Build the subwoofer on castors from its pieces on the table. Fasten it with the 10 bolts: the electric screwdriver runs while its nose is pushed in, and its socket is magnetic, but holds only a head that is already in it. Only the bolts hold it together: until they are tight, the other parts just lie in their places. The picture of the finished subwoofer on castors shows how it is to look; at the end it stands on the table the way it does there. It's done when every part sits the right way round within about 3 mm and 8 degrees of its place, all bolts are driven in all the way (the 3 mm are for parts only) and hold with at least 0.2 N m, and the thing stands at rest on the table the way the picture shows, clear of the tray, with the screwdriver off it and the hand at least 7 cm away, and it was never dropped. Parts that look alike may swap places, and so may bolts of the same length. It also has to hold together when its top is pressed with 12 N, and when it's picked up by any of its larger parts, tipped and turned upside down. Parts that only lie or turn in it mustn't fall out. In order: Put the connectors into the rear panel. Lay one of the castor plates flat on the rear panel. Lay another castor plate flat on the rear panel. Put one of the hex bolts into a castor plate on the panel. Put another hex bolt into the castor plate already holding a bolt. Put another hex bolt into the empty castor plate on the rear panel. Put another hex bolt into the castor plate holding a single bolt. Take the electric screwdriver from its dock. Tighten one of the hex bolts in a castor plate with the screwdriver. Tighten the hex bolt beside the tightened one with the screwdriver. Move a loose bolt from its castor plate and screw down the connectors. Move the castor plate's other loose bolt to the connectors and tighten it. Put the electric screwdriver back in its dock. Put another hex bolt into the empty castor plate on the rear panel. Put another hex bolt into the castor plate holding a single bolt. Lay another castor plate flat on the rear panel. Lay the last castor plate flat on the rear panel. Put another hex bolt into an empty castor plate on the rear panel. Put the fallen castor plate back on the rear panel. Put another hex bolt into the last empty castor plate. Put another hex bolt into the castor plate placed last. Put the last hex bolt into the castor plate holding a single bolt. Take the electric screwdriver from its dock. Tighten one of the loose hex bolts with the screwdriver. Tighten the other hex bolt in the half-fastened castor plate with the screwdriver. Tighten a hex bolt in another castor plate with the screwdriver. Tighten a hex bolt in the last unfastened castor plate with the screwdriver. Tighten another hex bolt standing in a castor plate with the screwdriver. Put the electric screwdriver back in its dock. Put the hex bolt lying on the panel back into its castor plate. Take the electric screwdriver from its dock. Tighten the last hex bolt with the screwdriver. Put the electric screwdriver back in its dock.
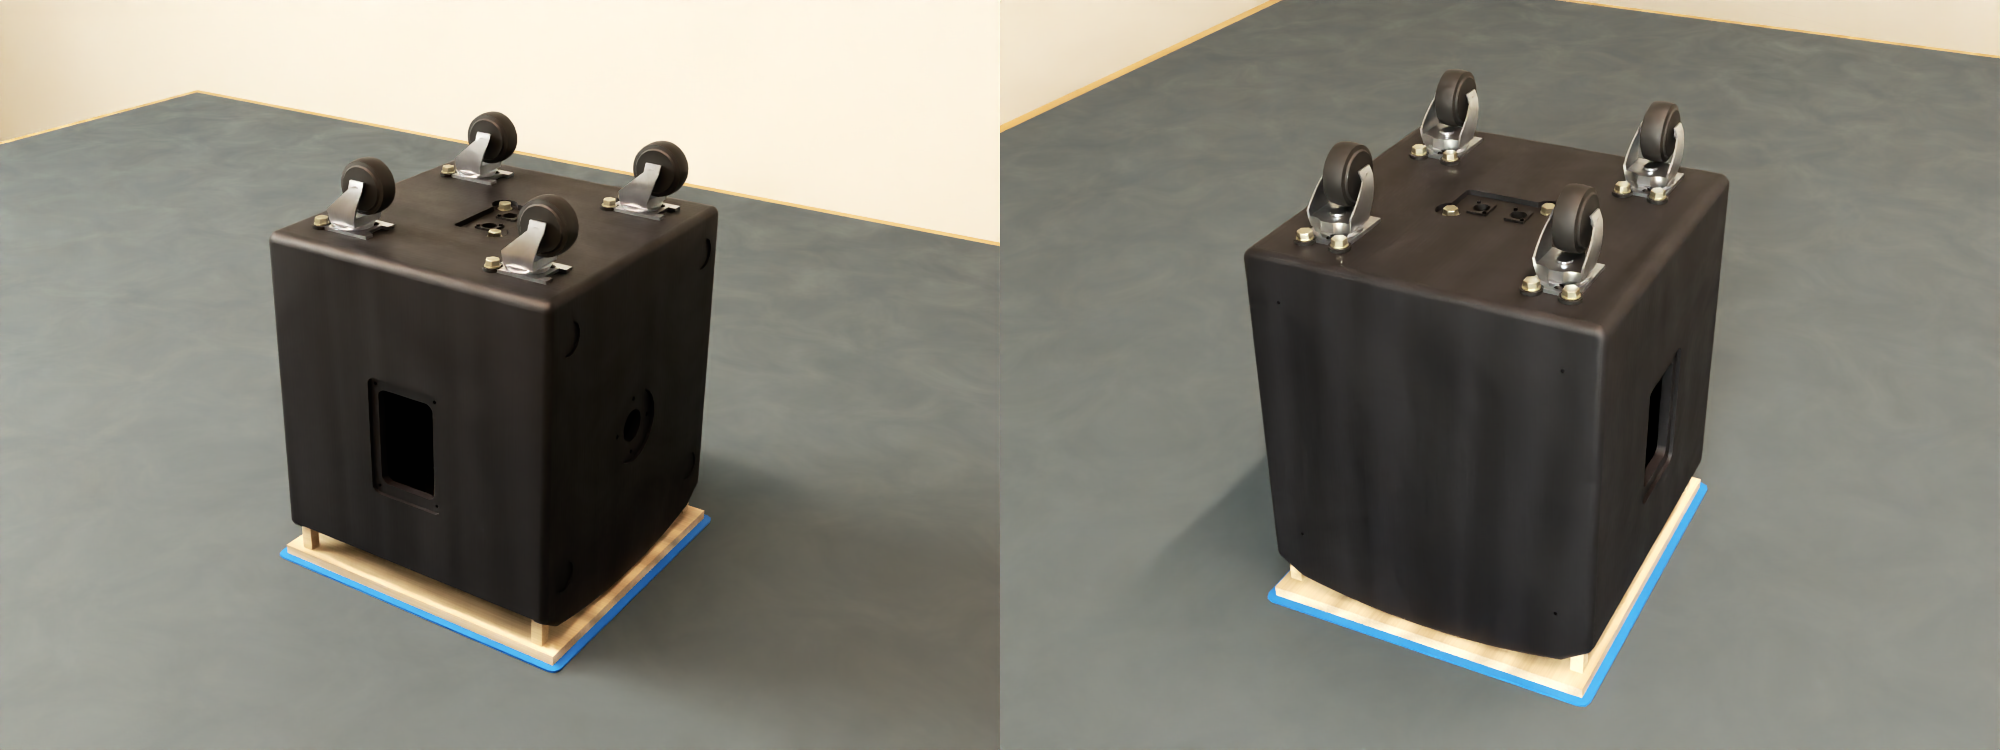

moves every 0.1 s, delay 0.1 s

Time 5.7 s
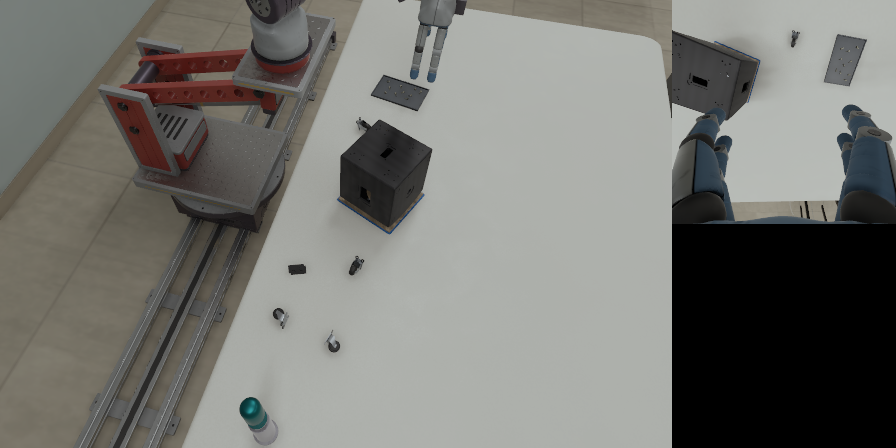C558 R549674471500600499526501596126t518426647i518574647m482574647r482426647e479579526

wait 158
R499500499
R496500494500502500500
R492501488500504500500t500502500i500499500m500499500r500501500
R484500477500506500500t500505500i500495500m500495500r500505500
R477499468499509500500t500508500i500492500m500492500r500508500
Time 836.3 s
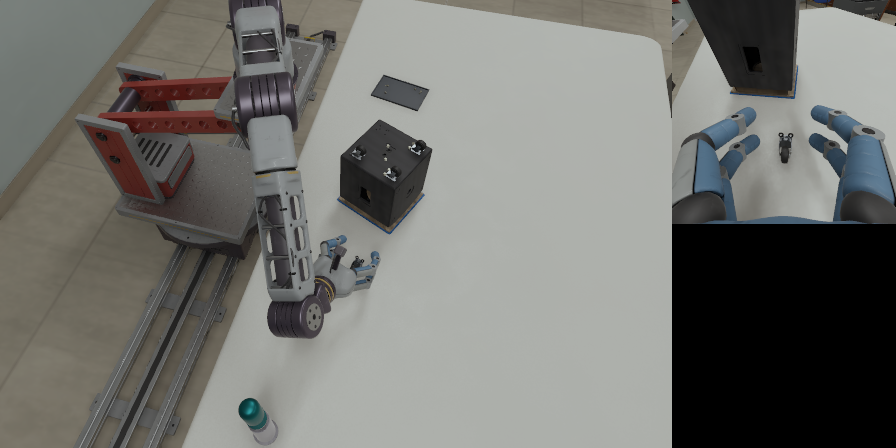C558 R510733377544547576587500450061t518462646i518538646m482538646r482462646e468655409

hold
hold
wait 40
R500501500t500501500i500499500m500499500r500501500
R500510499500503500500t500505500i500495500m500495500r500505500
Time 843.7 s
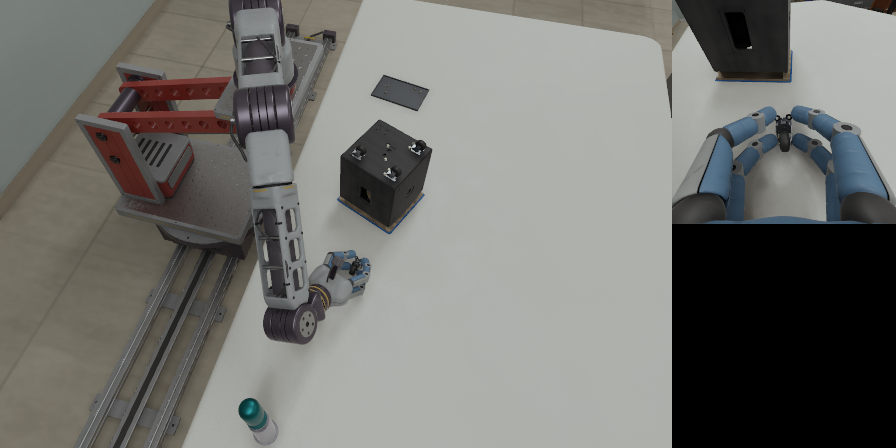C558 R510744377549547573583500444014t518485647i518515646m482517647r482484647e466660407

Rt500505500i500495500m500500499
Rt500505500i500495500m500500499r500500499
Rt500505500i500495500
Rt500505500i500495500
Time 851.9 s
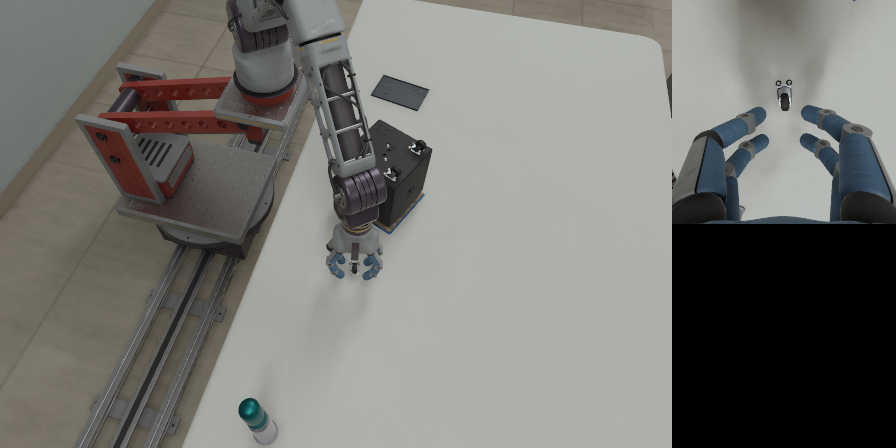C558 R509736371500600491600500494038t518473646i518527647m482527646r482473647e481609440

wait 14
R500501500i500498500m500499500r500501500
R501507500t500504500i500494500m500496500r500505500
R501515501500499501500m500495500
R501518501t500504500
R501516501500499500500t500504499i500493498m500494499r500507498
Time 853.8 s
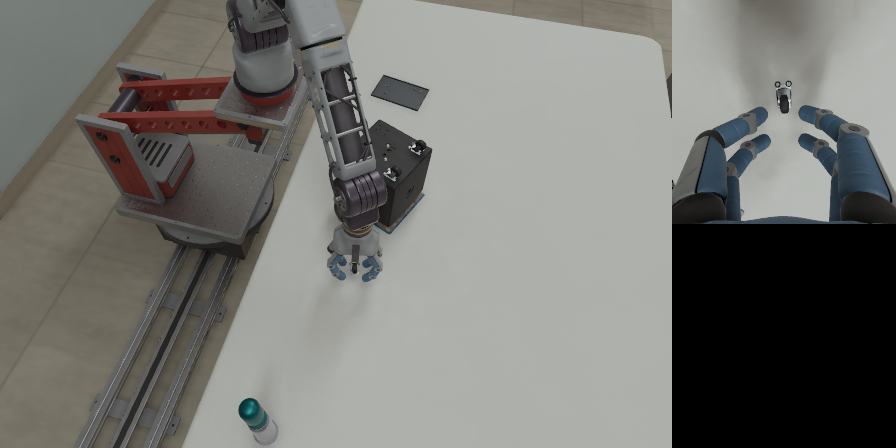C558 R509739371499600491600500494031t518476646i518523647m482524646r482476647e482610439

R501512500t500510497i500484494m500485495r500516495
R501508500t500501500i500501500m500500501r500499500
Rm500504501r500495501
R500502500t500495502i500510503
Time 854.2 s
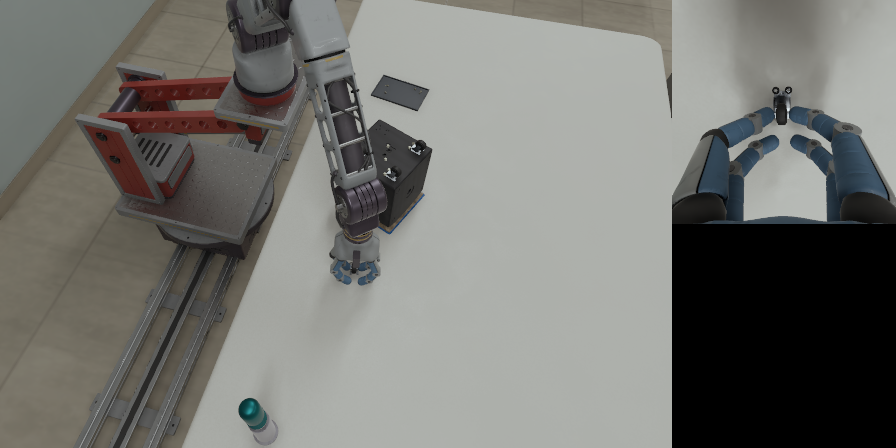C558 R510744372499600491600500495015t518483645i518513644m482514644r482487644e483613437

Rt500498501i500504501r500496501
hold
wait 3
Rt500502500i500498500m500499500r500501500
Rt500505500i500495500m500496500r500505500
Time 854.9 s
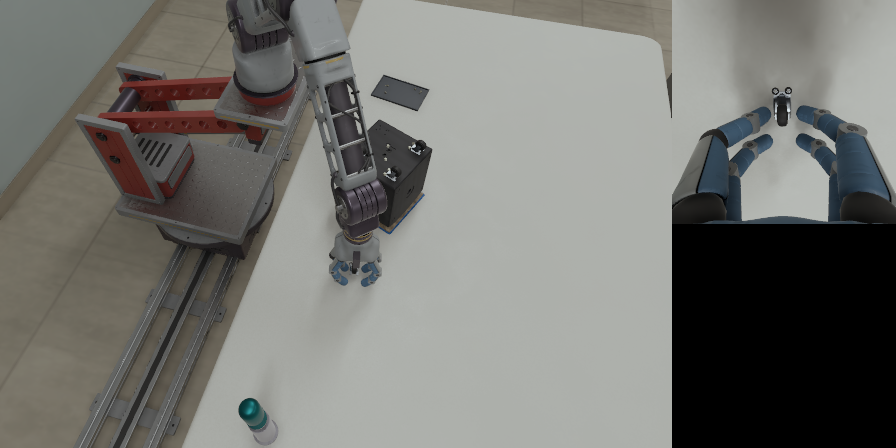C558 R510744372499600491600500495028t518478647i518522647m482522646r482478646e483613436

Rt500505500i500495500
Rt500505500i500495500m500496500r500505500
Rt500501500i500495500m500496500r500505500
Rt500499500i500495500m500496500r500505500
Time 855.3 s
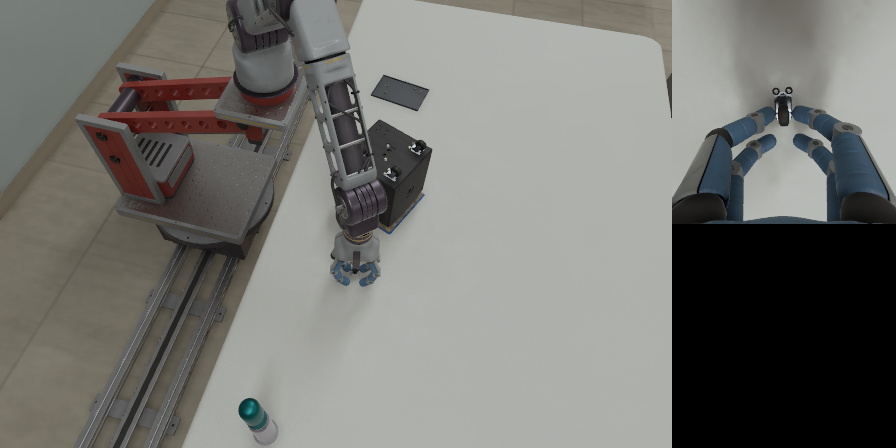C558 R510744372499600491600500495017t518484647i518517647m482518646r482483646e483613436

Ri500499500m500496500r500505500
Rm500496500r500505500
Rm500496500r500505500
Rm500496500r500505500
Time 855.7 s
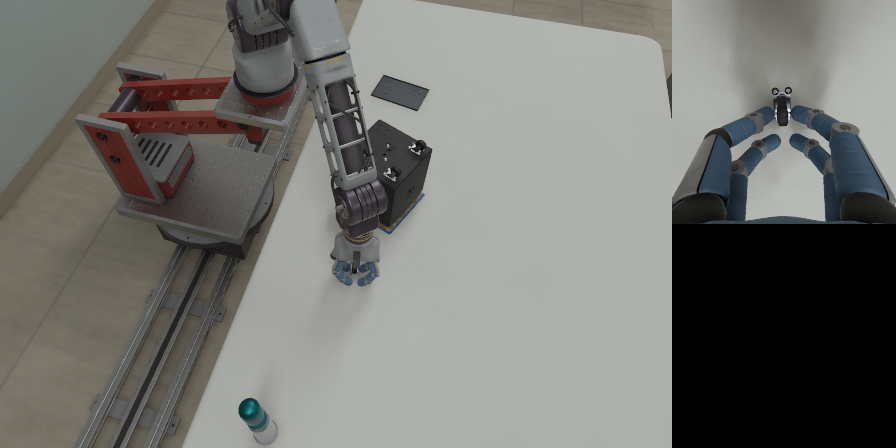C558 R510744372499600491600500495018t518482647i518516647m482513646r482489647e483613436

Rm500495500r500505500
Rm500495500r500505500
Rm500495500
Rm500495500
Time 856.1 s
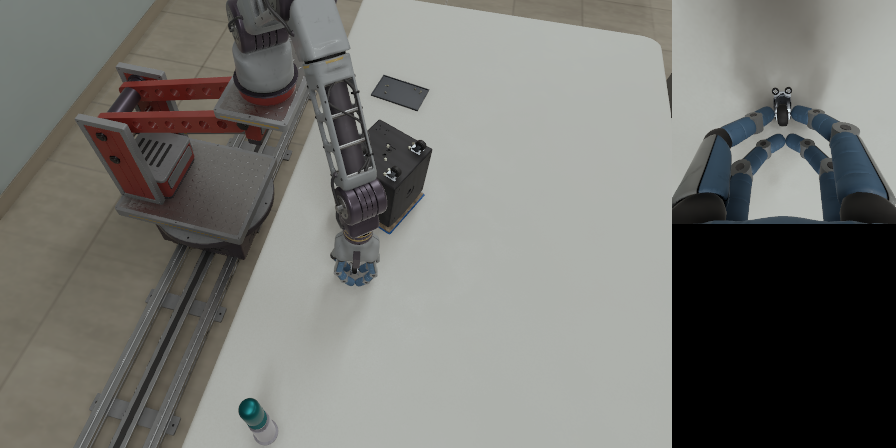C558 R510744372499600491600500495018t518482647i518516647m482509647r482494647e483613436

Rt500504499i500494498m500496498r500505498
Rt500507497i500489496m500492495r500510495
Rt500510496i500485494m500488493r500514492
Rr500513493
hold
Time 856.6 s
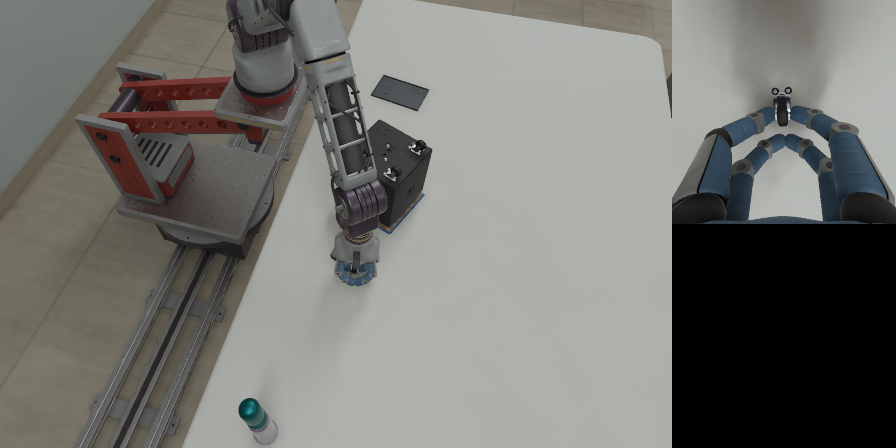C558 R510744372499600491600500495014t518484646i518514646m482507646r482495646e483613436

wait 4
R500497500
R500494500
R500488500
R501483501500499500500
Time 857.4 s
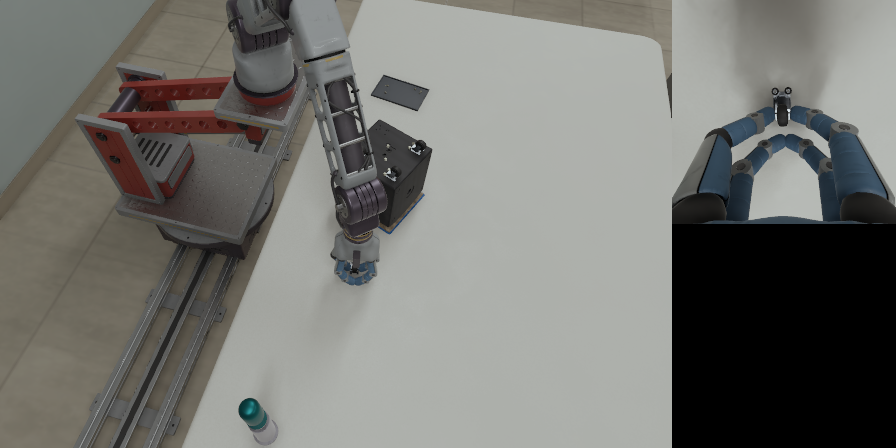C558 R510743372499600491600500495014t518484646i518514646m482507646r482496646e483613437

R502474505500497500500
R503467509500494500500
R505461514500492500500
R507460517501489501500
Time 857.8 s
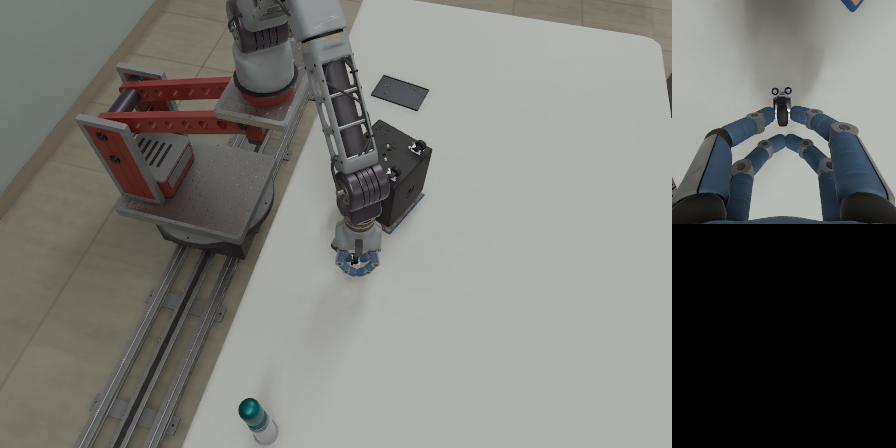C558 R510733373500600490600500500014t518484646i518514646m482507646r482496646e481607442

R508457520501487501500
R507455521500486500500
R506455522500487500500
R505458521501487500500
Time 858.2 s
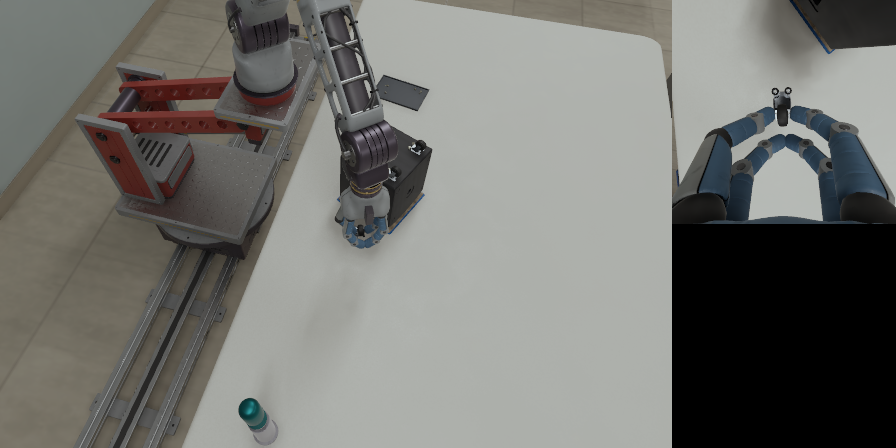C558 R513715382501600490599501517014t518484646i518514646m482507646r482496646e478596455

R506461525501486500500
R509464530500486500500
R512470538500486500500
R514476543501486500500
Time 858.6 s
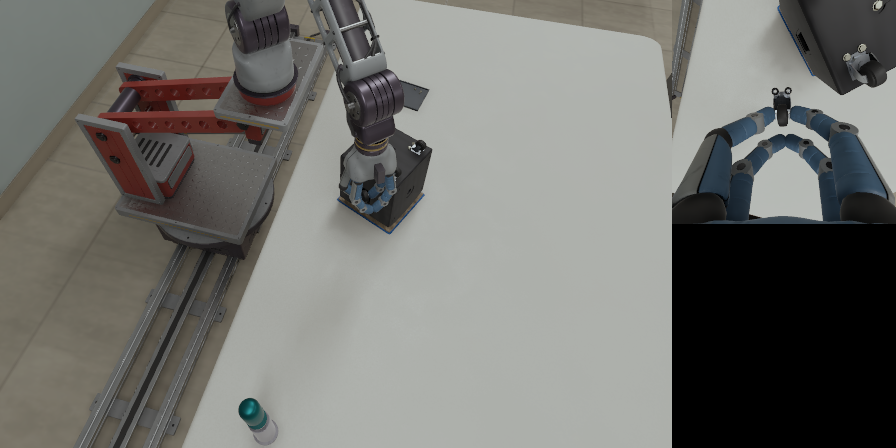C558 R516699392503600491593501536014t518484646i518514646m482507646r482496646e474588468

R514480544501486500500
R514483542501487500500
R513486544501487500500
R512489546501486500500
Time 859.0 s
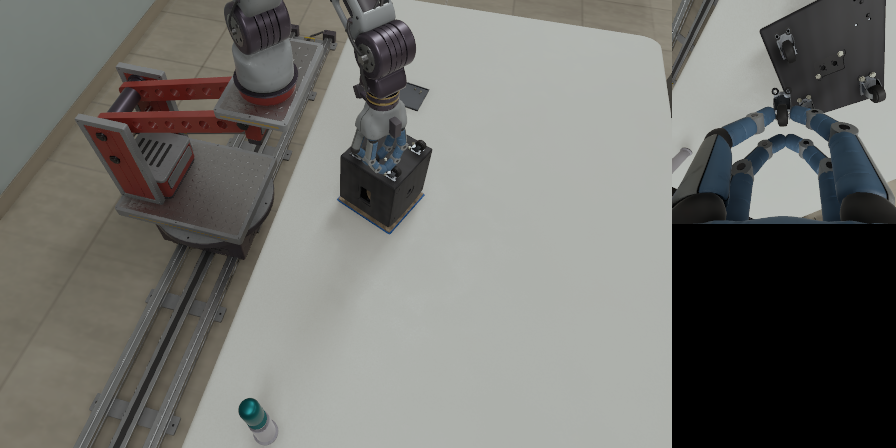C558 R521690410504600492584501554014t518484646i518514646m482507646r482496646e470582482

R511495545500486500500
R512501541500487500500
R512508539501488500500
R511513536501489500500
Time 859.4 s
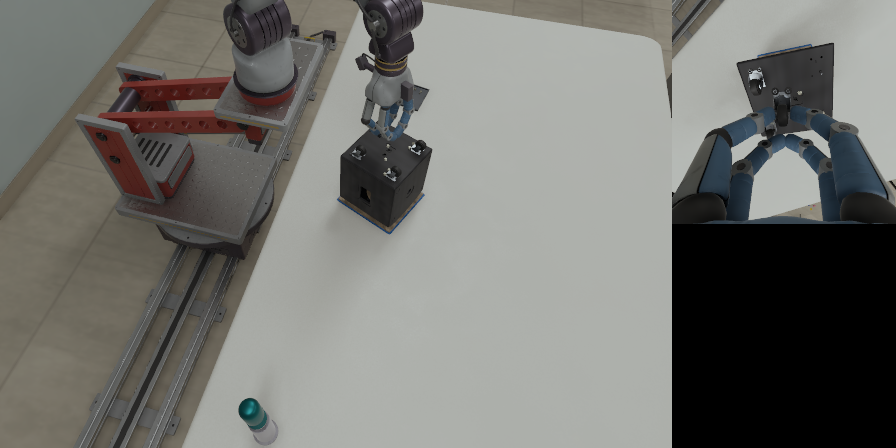C558 R526688429505600492572502569014t518484646i518514646m482507646r482496646e466579493

R508514528501492500500
R505512518501495500500
R503509509
R501507503500499499500
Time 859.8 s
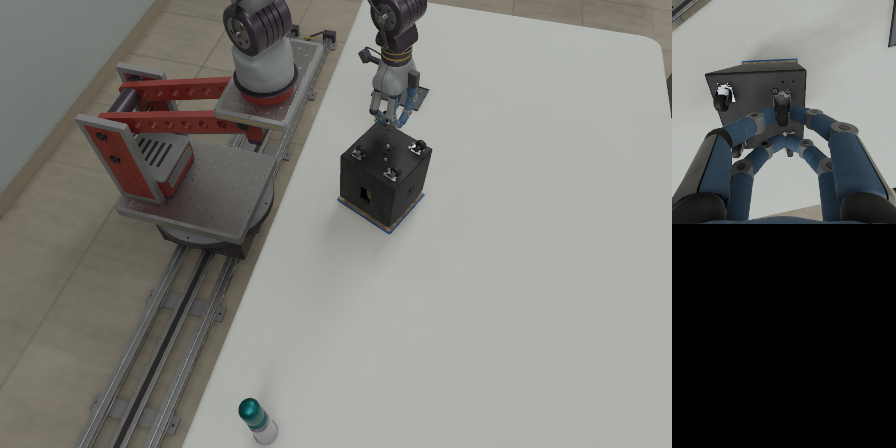C558 R530693441506600494563501578014t518484646i518514646m482507646r482496646e466578496

hold
hold
hold
hold
hold
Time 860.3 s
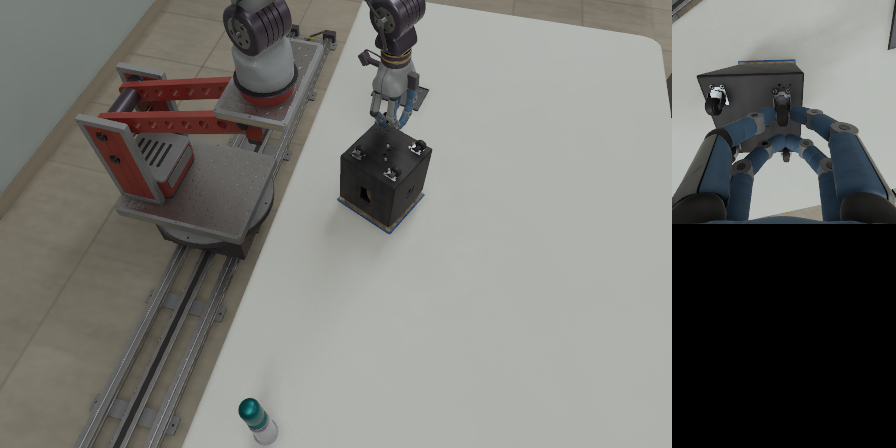C558 R530694441507600494562501578014t518484646i518514646m482507646r482496646e467578496

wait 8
R501502500
R501506501501501501500
R501510501502501501500
R501511501502501500500
R501509501
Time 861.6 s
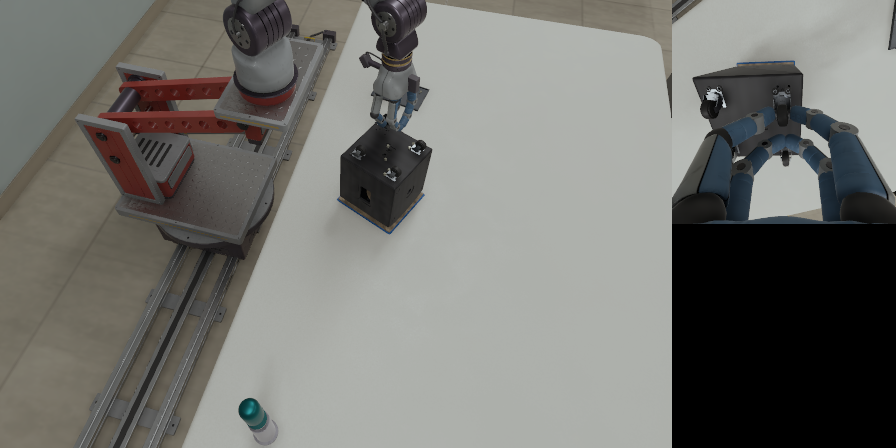C558 R530697442506600495563500578014t518484646i518514646m482507646r482496646e468579495

R500507501
R500505500
hold
hold
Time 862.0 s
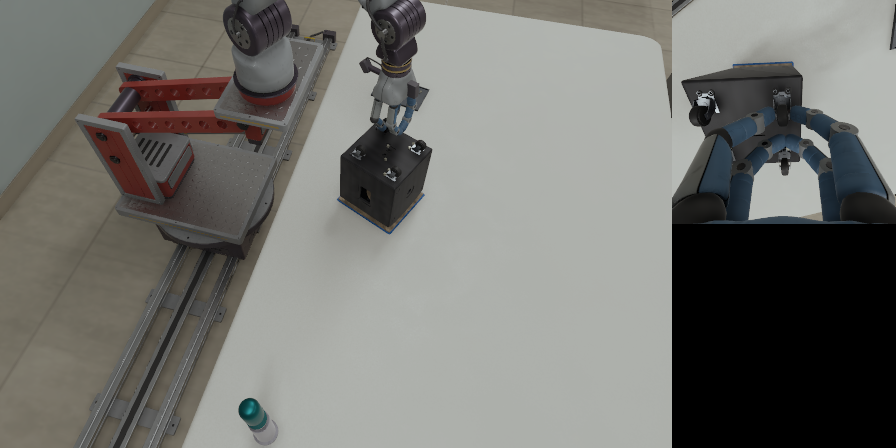C558 R531700442506600496563499577014t518484646i518514646m482507646r482496646e470579493

hold
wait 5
R500500501500500501500
hold
R500500501499499501500
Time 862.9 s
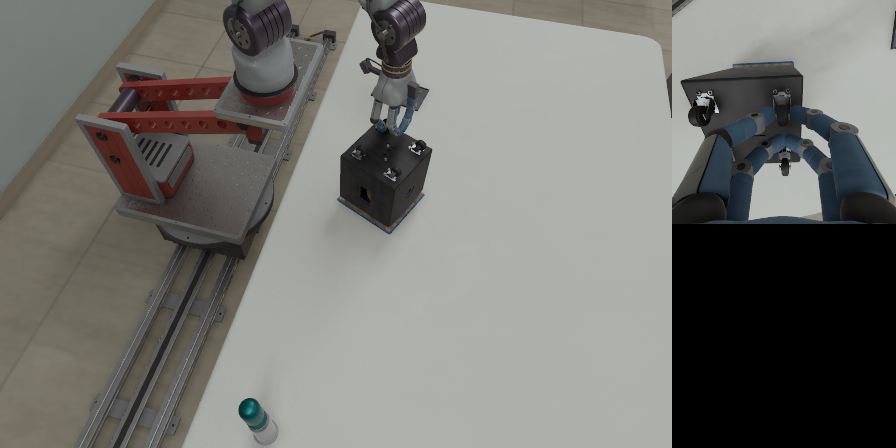C558 R531700442506600496563499577014t518484646i518514646m482507646r482496646e470579493

R500501500
R500502500
R500503500
hold
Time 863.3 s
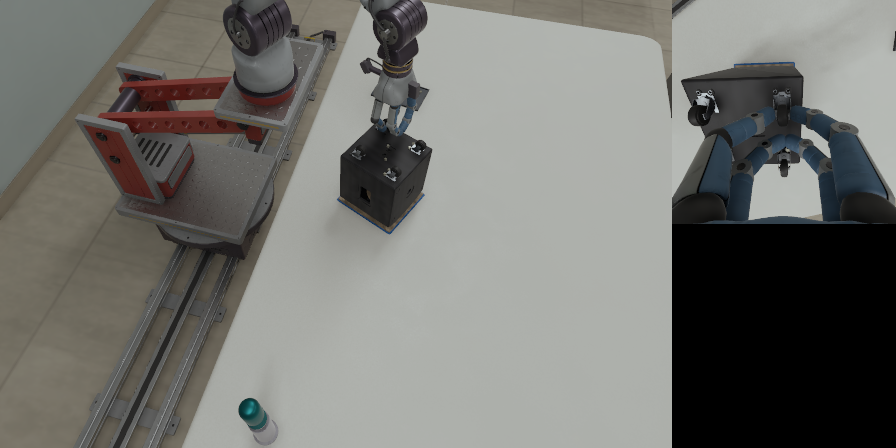C558 R531701442505600495563501578014t518484646i518514646m482507646r482496646e470579493

R500502500
R500502500
R500502500
R500502500
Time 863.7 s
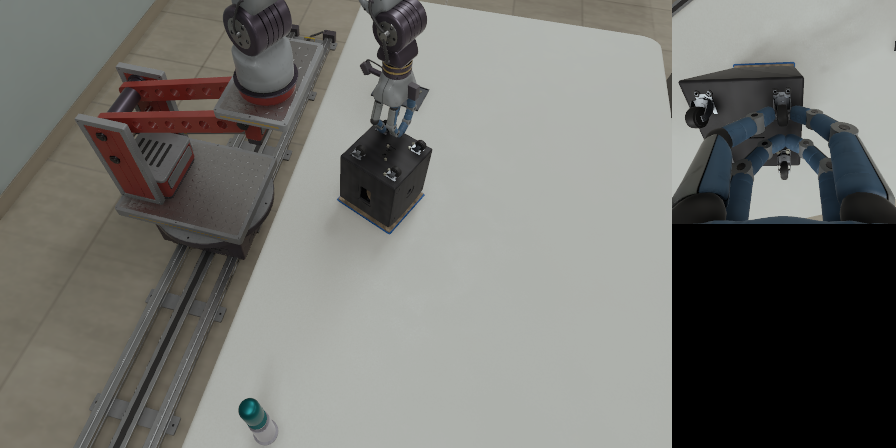C558 R531701442505600495563501578014t518484646i518514646m482507646r482496646e471580493

R500503500
R500500500
hold
hold
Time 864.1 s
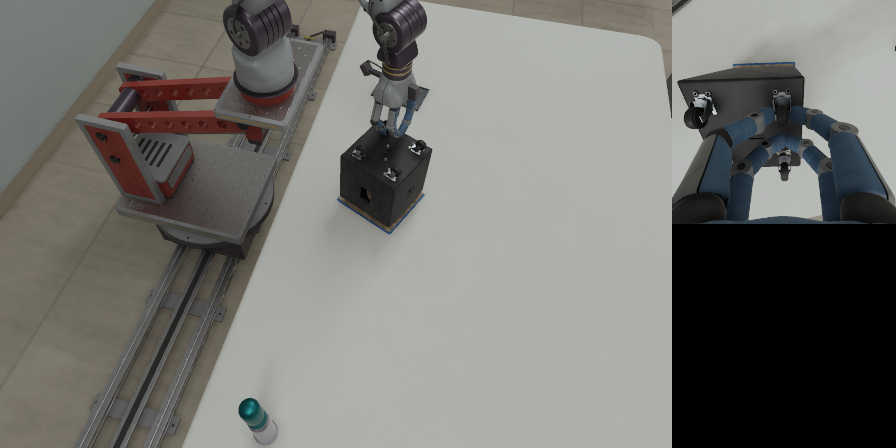C558 R531702442505600495563501578014t518484646i518513646m482507646r482496646e471580492

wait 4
Rt500505498i500493497m500493497r500507497
Rt500501500i500499500m500499500r500501500
Rt500499500i500501500m500501500r500499500
hold
Rt500499500i500501500m500501500r500499500
Rt500499500i500501500
Rt500495500i500505500m500504500r500496500
Rt500491500i500507500m500511500r500490500
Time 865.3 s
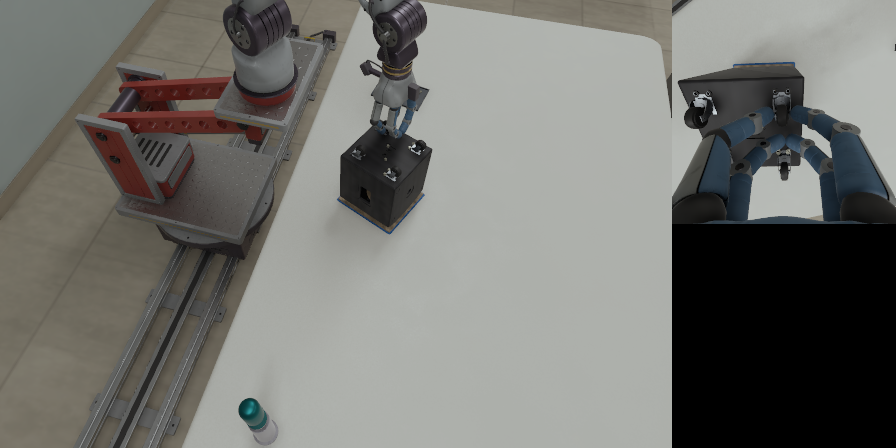C558 R531702442505600495563501578019t518481646i518516646m482509646r482494647e471580492

Rt500494500i500506500m500512500r500486500
Rt500498500i500503500r500488500
Rt500502500r500492500
hold
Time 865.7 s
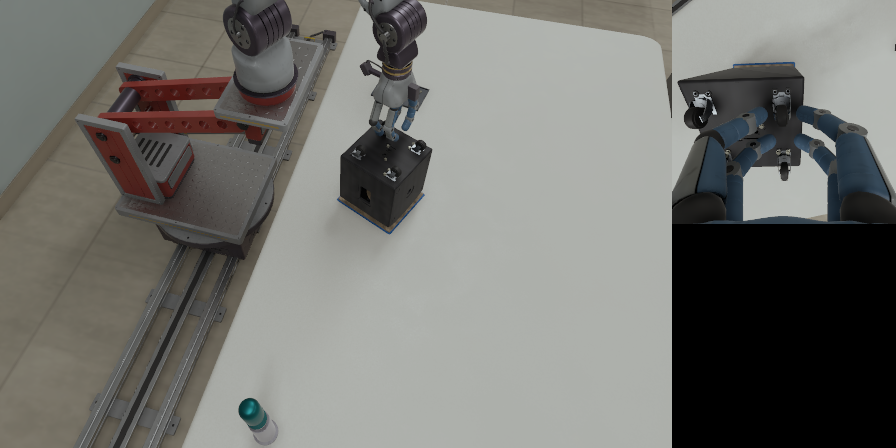C558 R531702442505600495563501578031t518475646i518522646m482520646r482481646e471580492

Rt500503500m500501500
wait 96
R500499500
R500496500
R500492500
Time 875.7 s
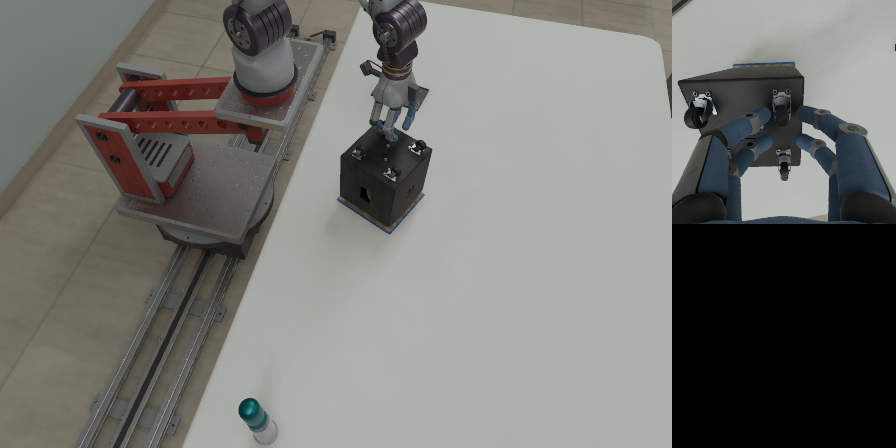C558 R531702442505600495563501578028t518478646i518522646m482522646r482478646e471580492

R500487501
R500482501
R500478501
R500481500
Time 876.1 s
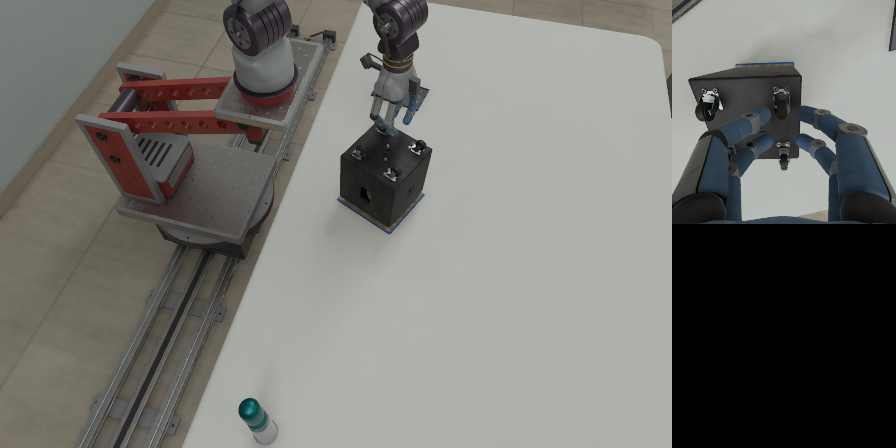C558 R531696442505600495563501578028t518478646i518522646m482522646r482478646e468579495

R500487499
R500494499
hold
hold
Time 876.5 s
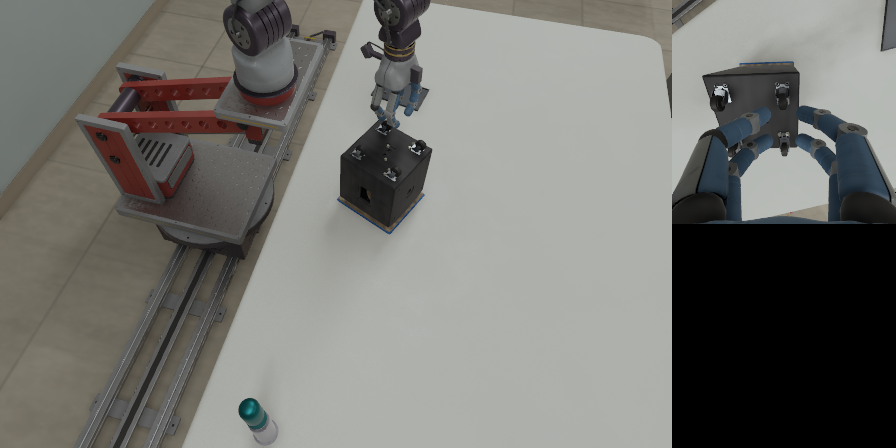C558 R531691442505600495563501578028t518478646i518522646m482522646r482478646e466578497

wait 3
B500502500
B500507500
B500514500
B500522500
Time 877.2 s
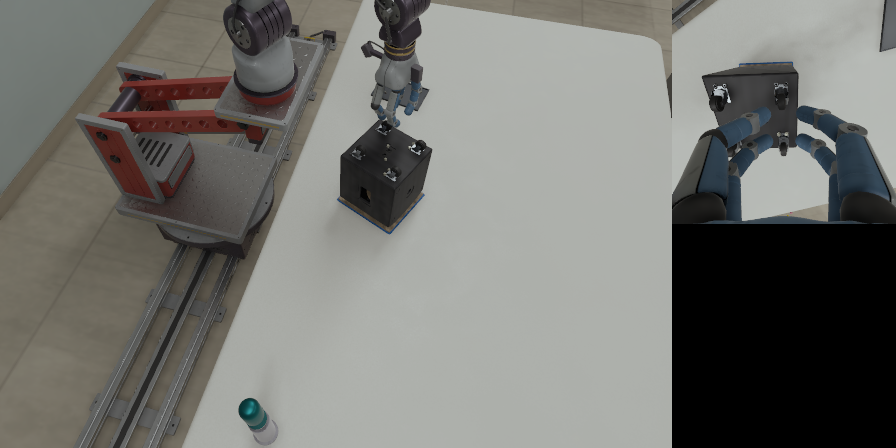C558 R531690443505600495563501578028t518478646i518522646m482522646r482478646e466578498

B500528500
B500535500
B499541500
B499547500
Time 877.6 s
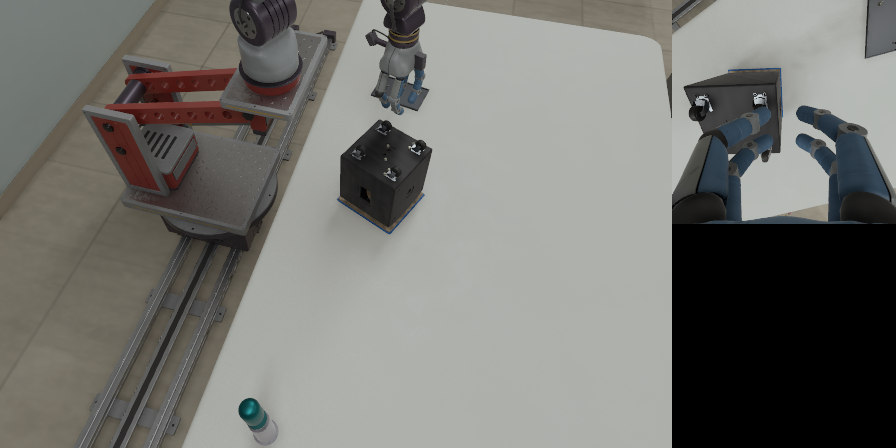C558 R534691454505600495563501578028t518478646i518522646m482522646r482478646e469578508

B500551500
B500556500
B499561499
B499565499
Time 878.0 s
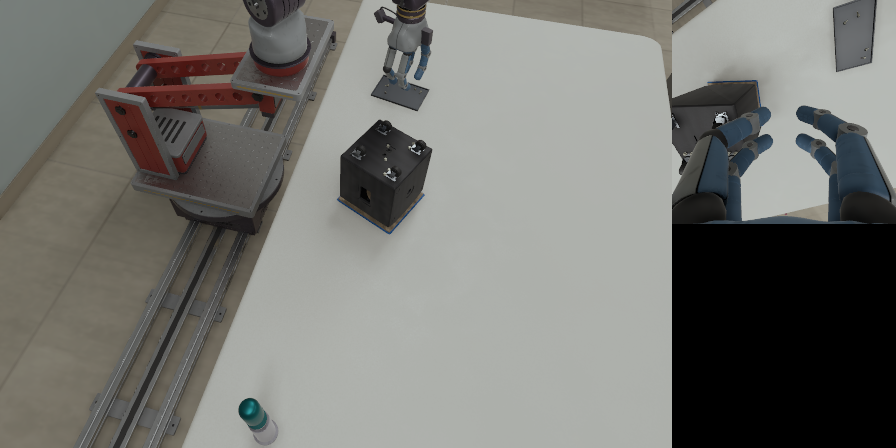C558 R539690474505600495563501578028t518478646i518522646m482522646r482478646e474578529

B499568500
B499571500
B500574500
B500575500
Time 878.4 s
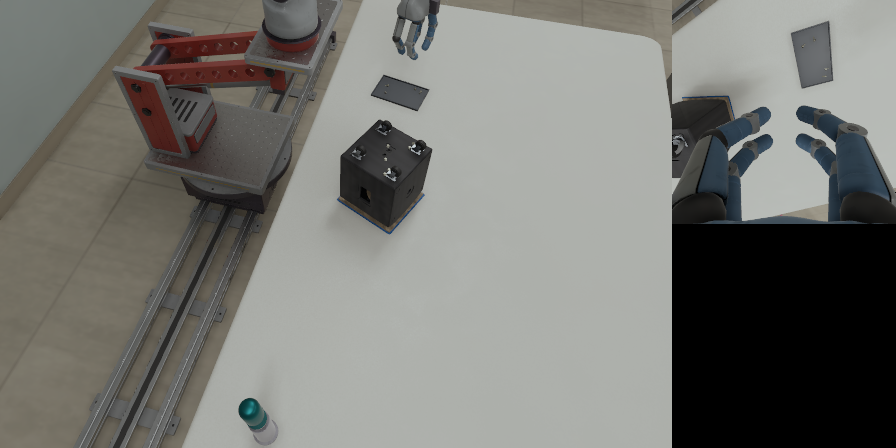C558 R546690502505600495563501578028t518478646i518522646m482522646r482478646e481578556

B499576500
B499576500
B499576500
B499574500
